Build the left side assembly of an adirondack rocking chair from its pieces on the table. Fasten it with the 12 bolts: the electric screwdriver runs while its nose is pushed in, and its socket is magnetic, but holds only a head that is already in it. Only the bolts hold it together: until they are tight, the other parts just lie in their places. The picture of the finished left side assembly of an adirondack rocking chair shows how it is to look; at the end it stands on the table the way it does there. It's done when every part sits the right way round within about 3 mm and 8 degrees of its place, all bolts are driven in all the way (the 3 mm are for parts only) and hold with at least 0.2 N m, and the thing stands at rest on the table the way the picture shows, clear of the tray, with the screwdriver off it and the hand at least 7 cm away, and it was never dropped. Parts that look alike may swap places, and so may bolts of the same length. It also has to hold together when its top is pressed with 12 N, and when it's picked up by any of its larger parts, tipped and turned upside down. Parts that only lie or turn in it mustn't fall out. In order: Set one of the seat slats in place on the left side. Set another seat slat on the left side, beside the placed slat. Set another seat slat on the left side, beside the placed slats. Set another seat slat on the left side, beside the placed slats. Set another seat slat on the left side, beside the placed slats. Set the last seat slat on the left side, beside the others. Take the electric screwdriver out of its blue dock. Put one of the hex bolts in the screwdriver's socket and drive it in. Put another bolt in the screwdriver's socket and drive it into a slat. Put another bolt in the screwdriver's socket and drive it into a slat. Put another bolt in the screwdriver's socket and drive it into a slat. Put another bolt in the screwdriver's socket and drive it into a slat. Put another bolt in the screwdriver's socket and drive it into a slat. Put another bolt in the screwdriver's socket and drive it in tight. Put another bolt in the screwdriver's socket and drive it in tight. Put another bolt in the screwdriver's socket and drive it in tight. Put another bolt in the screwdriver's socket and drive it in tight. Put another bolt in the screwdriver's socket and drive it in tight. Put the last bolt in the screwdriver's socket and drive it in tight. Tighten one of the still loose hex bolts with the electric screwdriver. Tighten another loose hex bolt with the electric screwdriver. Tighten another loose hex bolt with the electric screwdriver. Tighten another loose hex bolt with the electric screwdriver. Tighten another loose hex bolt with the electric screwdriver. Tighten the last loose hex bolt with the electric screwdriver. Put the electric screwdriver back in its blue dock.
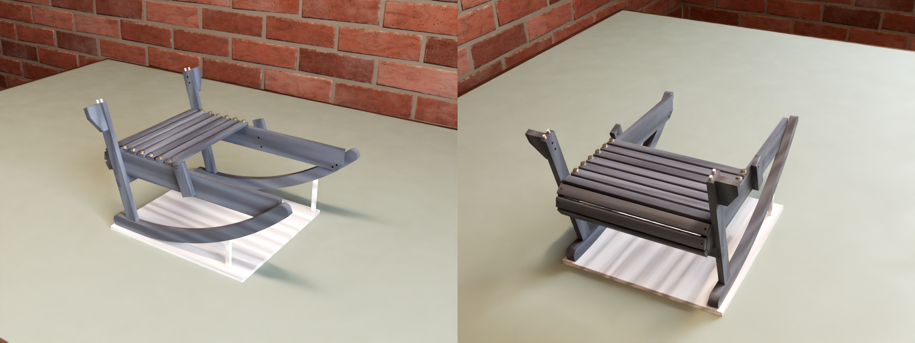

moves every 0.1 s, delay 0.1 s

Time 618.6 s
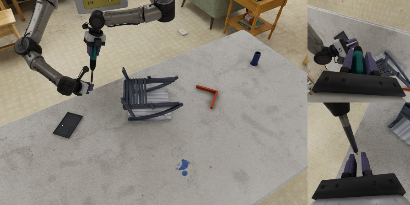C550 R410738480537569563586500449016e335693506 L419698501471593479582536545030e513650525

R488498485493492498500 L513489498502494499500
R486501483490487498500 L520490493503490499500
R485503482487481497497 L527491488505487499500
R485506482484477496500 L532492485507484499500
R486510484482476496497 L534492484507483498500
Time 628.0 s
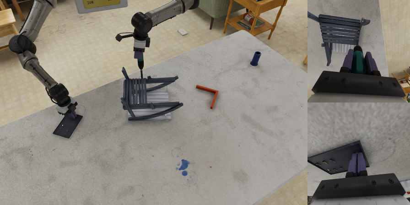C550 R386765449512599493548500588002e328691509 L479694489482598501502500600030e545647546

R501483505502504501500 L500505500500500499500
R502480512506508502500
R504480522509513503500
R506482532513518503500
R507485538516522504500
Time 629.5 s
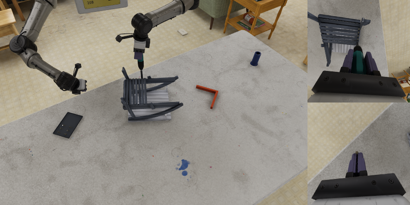C550 R401744483520582554598485485002e329692509 L479695489483598501502499600030e545648546

R519490496514521504500
R514493496511516503500
R509496497508510502500
R505498498504506501500
hold
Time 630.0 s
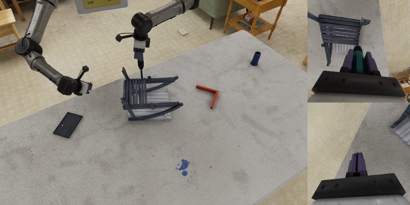C550 R410739481536569563587500451002e335695508 L479694489483598501502500600030e545648546

R501500500500501500500
R500500500
hold
hold
hold
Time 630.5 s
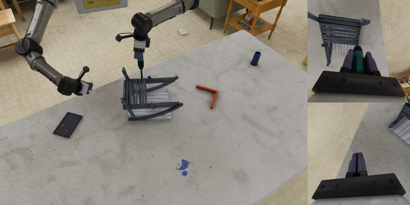C550 R411739481538568563586500448002e335695508 L479694489483598501502500600030e545648546

hold
hold
hold
hold
hold
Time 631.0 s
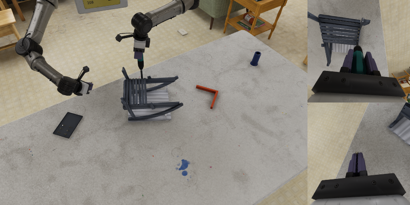C550 R411739481537568563586500448002e335695508 L479694489483598501502500600030e545648546

hold
hold
L500504500
L500506500
hold
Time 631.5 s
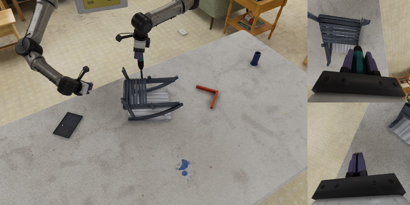C550 R411739481537568563586500448002e335695508 L479695489483598501502500600030e545648546

L501504500
hold
hold
hold
L500504500
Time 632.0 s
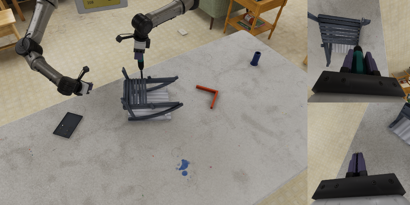C550 R411739481538568563586500448002e335695508 L479695489482598501502499600030e545648546

hold
hold
hold
hold
hold
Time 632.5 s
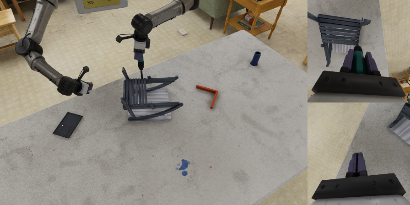C550 R411739481537568563586500448002e335695508 L479695489483598501502499600030e545648546

hold
L500500501
L500498501
hold
hold
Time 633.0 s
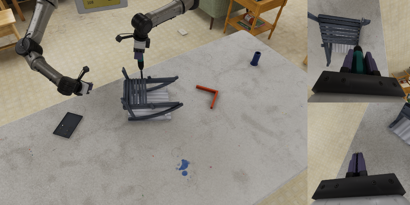C550 R411739481537568563586500448002e335695508 L479695489483598501502500600030e545648546

hold
hold
hold
hold
hold
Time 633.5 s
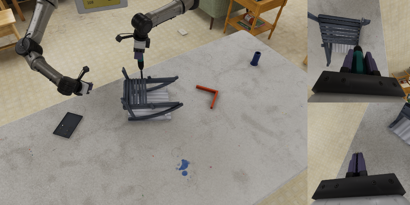C550 R411739481537568563586500448002e335695508 L479695489483598501502500600030e545648546

hold
hold
hold
hold
hold
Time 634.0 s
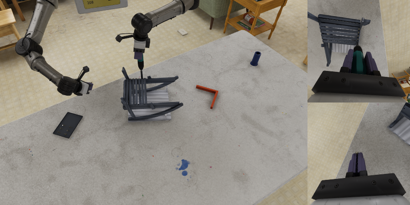C550 R411739481537568563586500448002e335695508 L479695489483598501502500600030e545648546

hold
hold
hold
hold
hold
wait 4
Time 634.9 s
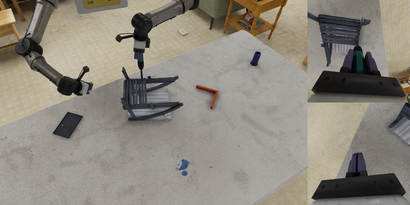C550 R411739481537568563586500448002e335695508 L479695489483598501502500600030e545648546

hold
hold
hold
hold
hold
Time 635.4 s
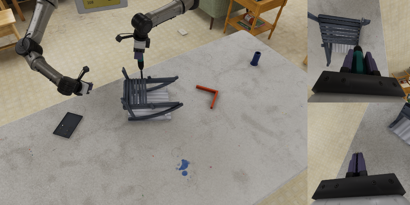C550 R411739481537568563586500448002e335695508 L479695489483598501502500600030e545648546

hold
hold
hold
hold
hold
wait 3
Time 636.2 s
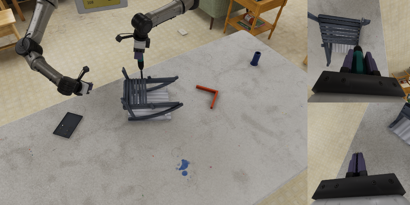C550 R411739481537568563586500448002e335695508 L479695489483598501502500600030e545648546

hold
hold
hold
hold
hold
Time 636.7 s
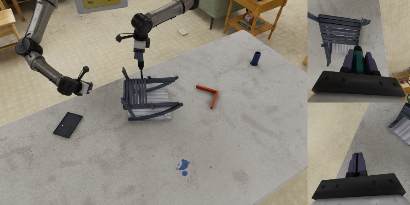C550 R411739481537568563586500448002e335695508 L479695489483598501502500600030e545648546

hold
hold
hold
L500500502499500499500
L499500505497500499500
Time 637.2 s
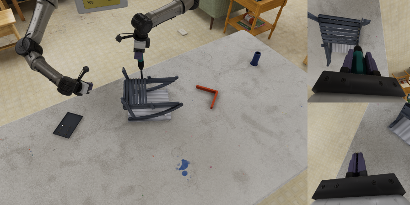C550 R411739481537568563586500448002e335695508 L479695489483599500502500600030e545648546

L499501507494500499500
L498501510492500498500
L498502512491500498500
L499503512491500498500
L499503512491500498500
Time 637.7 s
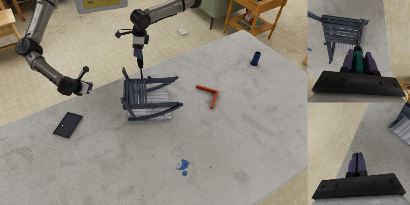C550 R411739481538568563586500448002e335695508 L478695495486598485502515599030e550648551

L499503512491500498500
L499504512491500498500
L499505512491500497500
L498505512491499497500
L499505511491499497500
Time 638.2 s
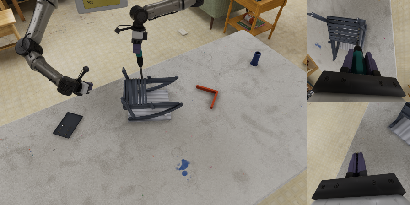C550 R411739481537568563586500448002e335695508 L476697502489594467502533594030e553649555

L499505510491500498500e503502505
L499505511491500498500
L499505511492499498500
L499505508493499498500
L500503505496500498500
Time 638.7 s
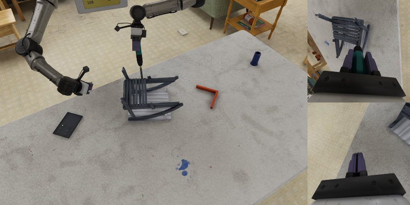C550 R411739481537568563586500448002e335695508 L475699508492587452503548588030e555652558

L501501502498500499500
L501498500
L499494500
L496490500
L492486500
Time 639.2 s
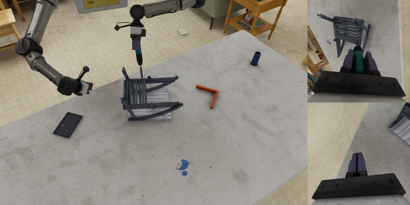C550 R411739481537568563586500448002e335695508 L475698509492587451503549587030e555651558

L491486499
L493489498
L495491498
hold
hold
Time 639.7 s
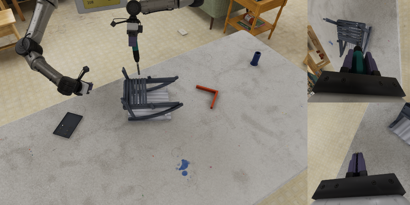C550 R411739481537568563586500448002e335695508 L471693508492587451504549587030e553648554

hold
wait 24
L498497499500501499500
L496494498500503499500
L491490497500506498500
L484485497501509497500
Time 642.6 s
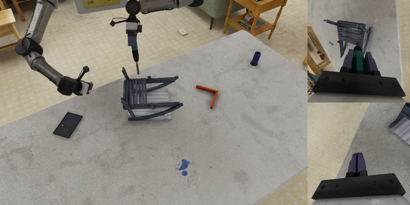C550 R411739481537568563586500448002e335695508 L470691507492587452507549587030e551647553

L477481495502514496500e485481484
Re500497498 L472478492502518496500
L467480492502521495500
R500499499500500500500 L462485492502522495500
L461492494502522496500
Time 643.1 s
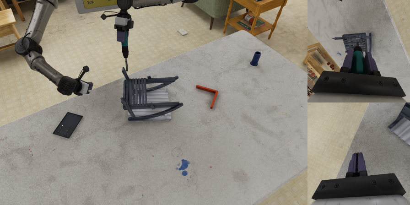C550 R411739481537568563586500448002e335694507 L455682504485590459538543582030e539637542

L463495497501521497500
L464499499501521497500
L462504501501521497500
L463510501501520498500
L467517500501518499500
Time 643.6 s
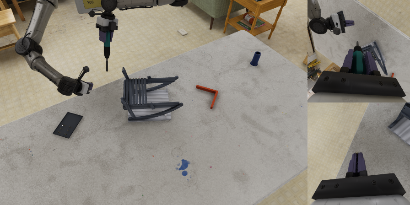C550 R411739481537568563586501448002e335694507 L434682504476593471570537561030e524638531

L473519499501515499500
L479520499500511499500
L486517499499507500500
L492513498
L496506498500501500500
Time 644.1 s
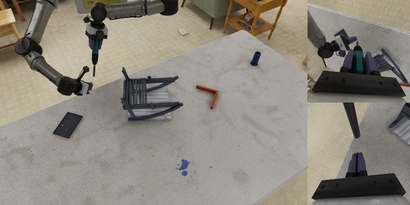C550 R411739481537568563586501448002e335694507 L422692503471593477582536544030e515645526

L499502498
hold
hold
hold
hold
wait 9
